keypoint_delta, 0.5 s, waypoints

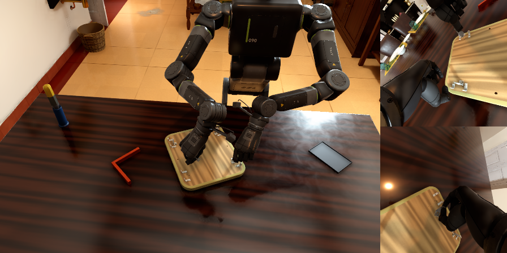R 11 844 721, 2 96 28, -72 21 -66, 0, tips 18 40 106, 19 50 107, 6 45 63, -11 43 56, -22 42 51. L 191 864 743, 0 100 0, 59 0 81, 13, tips 17 -27 106, 17 -67 108, 6 -43 74, -10 -40 66, -21 -39 60. Base. Camera 943, -1 68 73, 100 1 0

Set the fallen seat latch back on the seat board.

R483502518490515434482505445t502512492i503488491m500500500r500500500l500500500 L500500500502500504497500496t500500500i500500500m500500500r500500500l500500499 B500500500
